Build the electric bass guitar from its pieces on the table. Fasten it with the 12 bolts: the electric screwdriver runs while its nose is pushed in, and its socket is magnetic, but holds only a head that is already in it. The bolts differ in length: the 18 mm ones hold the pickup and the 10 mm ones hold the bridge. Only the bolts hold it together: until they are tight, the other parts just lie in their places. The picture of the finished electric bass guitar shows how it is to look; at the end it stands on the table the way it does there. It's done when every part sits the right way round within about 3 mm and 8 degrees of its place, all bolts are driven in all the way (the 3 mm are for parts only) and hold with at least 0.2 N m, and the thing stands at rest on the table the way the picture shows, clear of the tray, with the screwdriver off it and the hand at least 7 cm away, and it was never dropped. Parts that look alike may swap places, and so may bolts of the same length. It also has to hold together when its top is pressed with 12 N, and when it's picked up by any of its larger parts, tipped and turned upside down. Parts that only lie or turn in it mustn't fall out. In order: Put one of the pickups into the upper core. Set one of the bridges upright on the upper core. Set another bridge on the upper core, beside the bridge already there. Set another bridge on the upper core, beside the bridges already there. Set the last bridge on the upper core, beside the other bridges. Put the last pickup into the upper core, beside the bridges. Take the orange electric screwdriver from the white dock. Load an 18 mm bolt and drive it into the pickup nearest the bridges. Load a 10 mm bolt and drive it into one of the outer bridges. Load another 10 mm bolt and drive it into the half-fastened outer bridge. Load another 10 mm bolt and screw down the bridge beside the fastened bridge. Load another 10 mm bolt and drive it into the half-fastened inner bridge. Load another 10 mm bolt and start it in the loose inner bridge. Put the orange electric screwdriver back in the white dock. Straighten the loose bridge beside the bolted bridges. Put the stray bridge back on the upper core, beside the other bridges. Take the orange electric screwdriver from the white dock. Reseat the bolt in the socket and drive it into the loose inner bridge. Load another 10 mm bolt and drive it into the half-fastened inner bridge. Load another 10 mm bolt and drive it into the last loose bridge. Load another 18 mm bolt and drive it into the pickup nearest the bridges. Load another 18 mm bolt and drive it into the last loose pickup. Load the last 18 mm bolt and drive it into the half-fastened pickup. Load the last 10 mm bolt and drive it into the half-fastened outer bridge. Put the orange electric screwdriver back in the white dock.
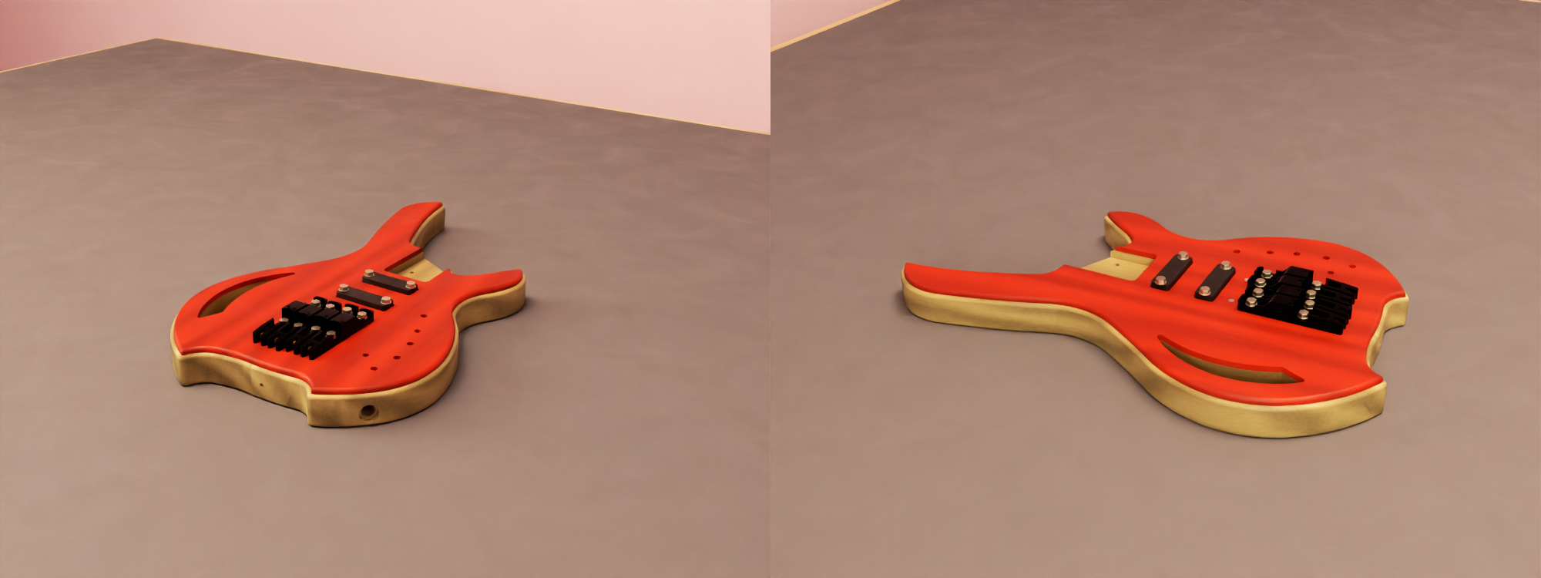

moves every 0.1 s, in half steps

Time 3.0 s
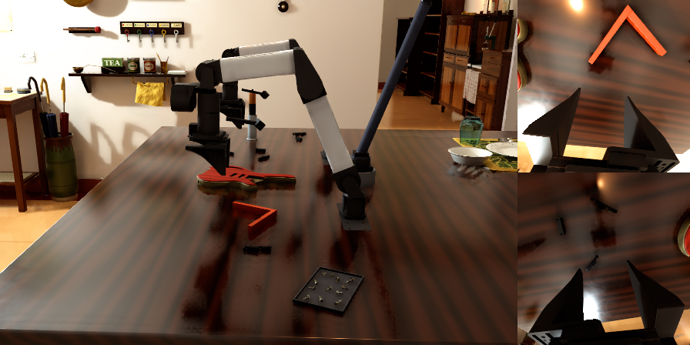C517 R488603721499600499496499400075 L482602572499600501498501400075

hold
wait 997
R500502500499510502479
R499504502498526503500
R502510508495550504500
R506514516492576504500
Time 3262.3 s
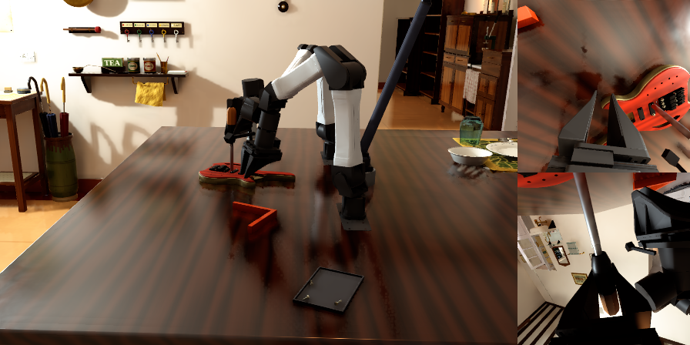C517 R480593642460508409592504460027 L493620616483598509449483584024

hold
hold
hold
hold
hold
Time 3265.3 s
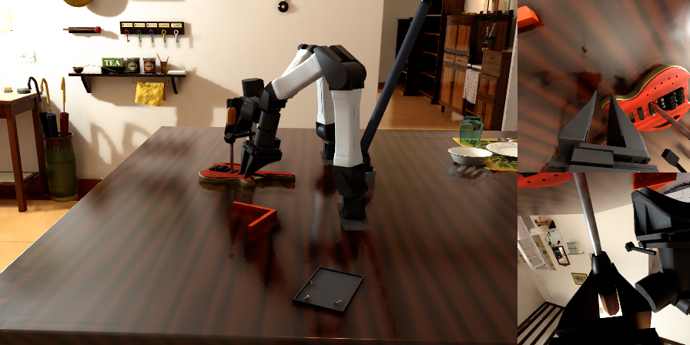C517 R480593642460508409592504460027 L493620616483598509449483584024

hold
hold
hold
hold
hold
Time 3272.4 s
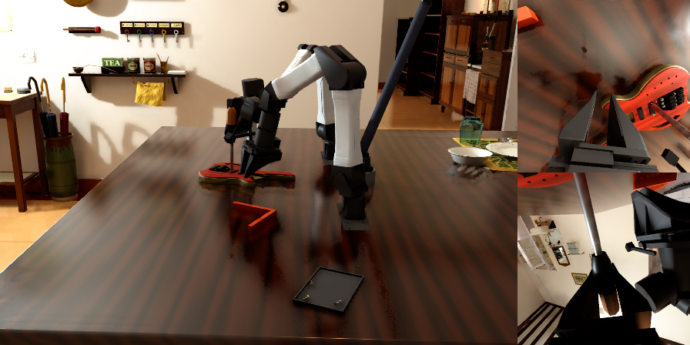C517 R480593642460508409592504460027 L493620616483598509449483584024

hold
hold
hold
hold
hold
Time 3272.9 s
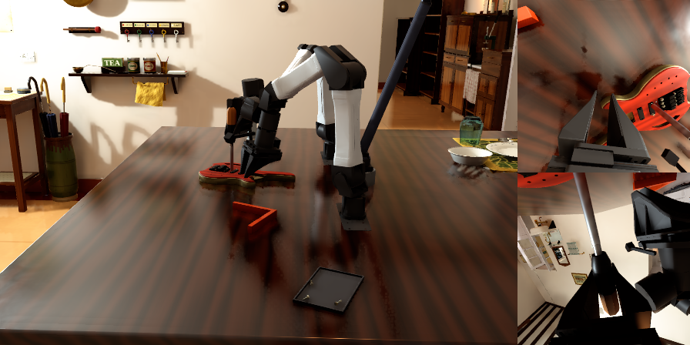C517 R480593642460508409592504460027 L493620616483598509449483584024

R498486499
R498492499498500503500
R500502500499500502500
R503516502502500497500
R507534505504500491500
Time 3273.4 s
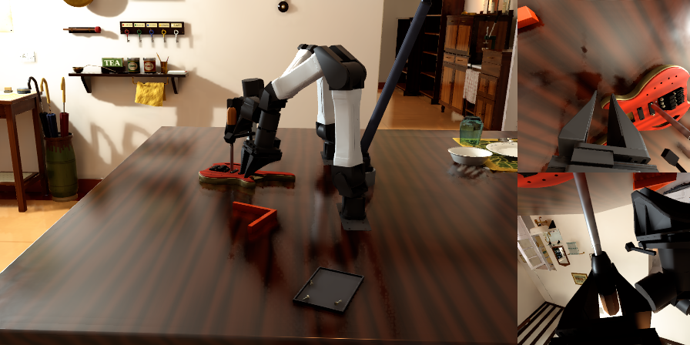C517 R480593642460508409592504460027 L493620616483598509449483584024

R511550505509502484500
R515562506510502478500
R516568509513502475500
R518570510512502472500
R516568511
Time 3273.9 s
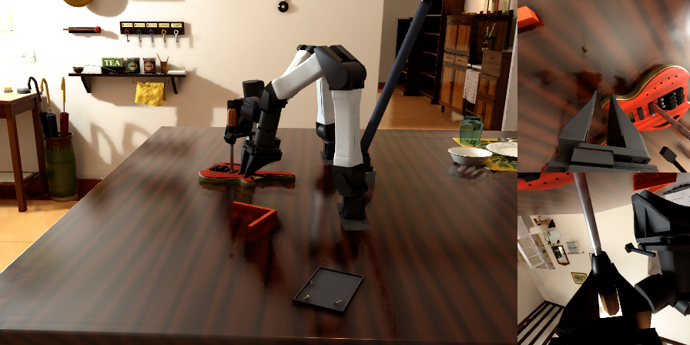C517 R480595642460508409592504460027 L493620616483598509449483584024

hold
R518566510
R518566510
hold
hold
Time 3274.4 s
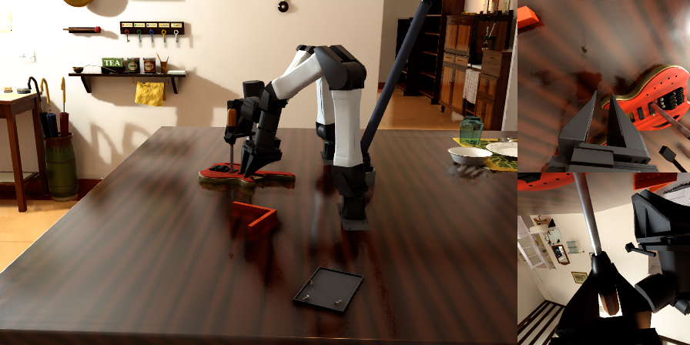C517 R480595642460508409592503460027 L493620616483598509449483584024

R518566510
hold
R519566508
hold
R517566507
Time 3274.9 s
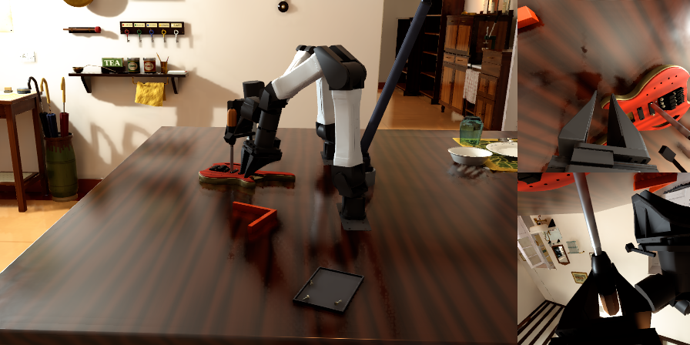C517 R480595642460508409592503460027 L493620616483598509449483584024

hold
R519566508
R519566508
hold
hold
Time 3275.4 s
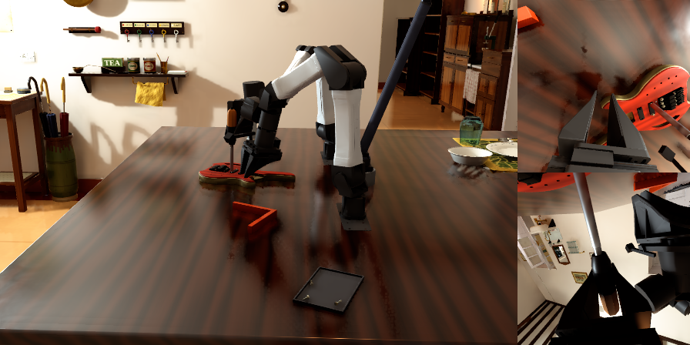C517 R480595642460508409592503460027 L493620616483598509449483584024

R517566507
hold
R517566507
hold
R519566508
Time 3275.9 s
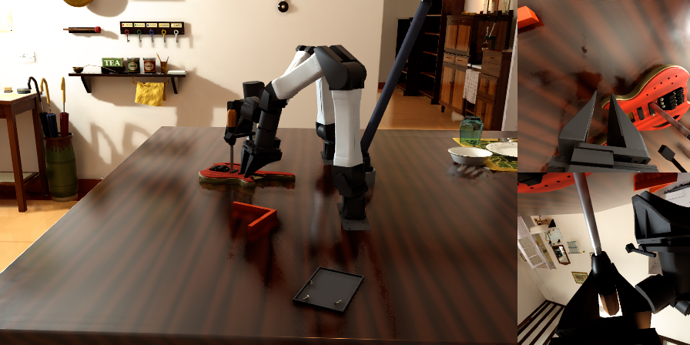C517 R480596642460508409592503460027 L493620616483598509449483584024

hold
R519566508
hold
hold
R520566506
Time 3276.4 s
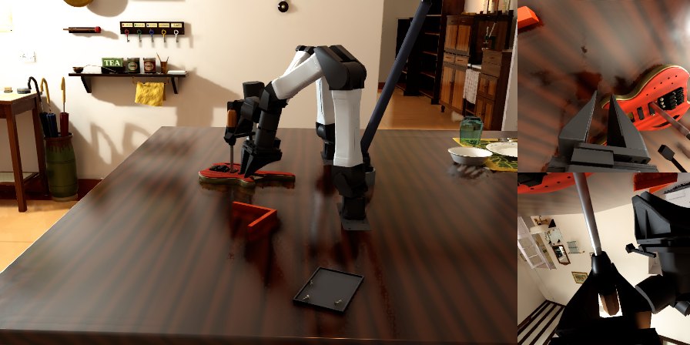C517 R480596642460508409592503460027 L493620616483598509449483584024

hold
R519566508
hold
hold
R519566508
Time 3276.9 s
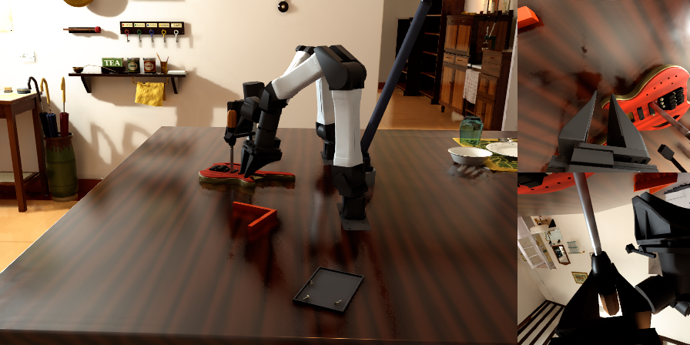C517 R480596642460508409592503460027 L493620616483598509449483584024

hold
hold
hold
hold
hold
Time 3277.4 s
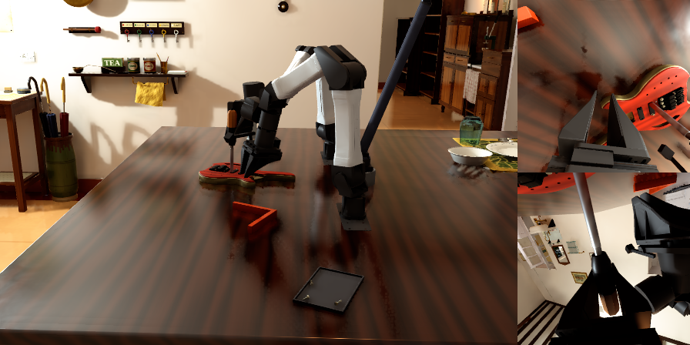C517 R480596642460508409592503460027 L493620616483598509449483584024

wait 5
R517562507
R514552507513502477500
R511538505511502481500
R506518502508500488500
R501498498503500495500
R499490497503500499500
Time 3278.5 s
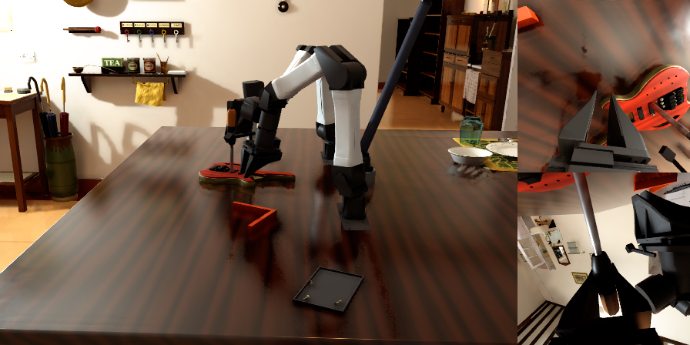C517 R480594642460508409592503460027 L493620616483598509449483584024

R499486497501500503500
R499486497
hold
hold
hold
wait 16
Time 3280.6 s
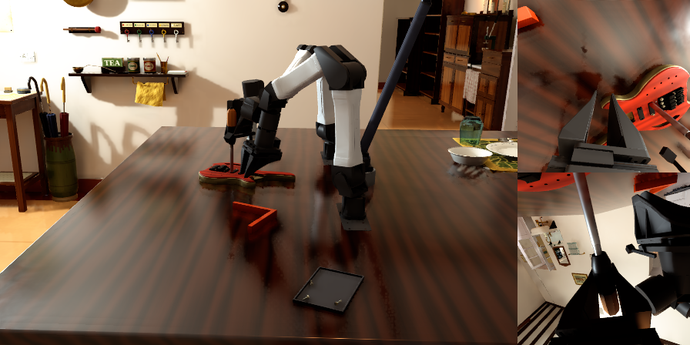C517 R480594642460509409591504460027 L493620616483598509449483584024

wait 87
R501488498498498503500
R498484499497498505500
R498478499494498508500
R498466496494498513500
R497456493491496516500
R497450493489496519500
R496448495491494520500
R499450494492492519500
R499450494492490519500
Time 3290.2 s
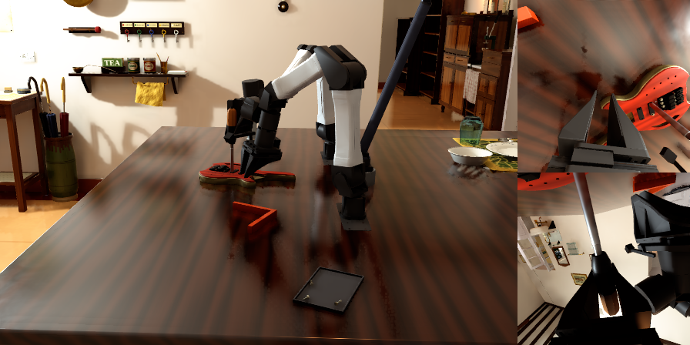C517 R480593642460508409592505461027 L493620616483598509449483584024

R499448494493488517500
R499456497
R499460497495490514500
R499468497
hold
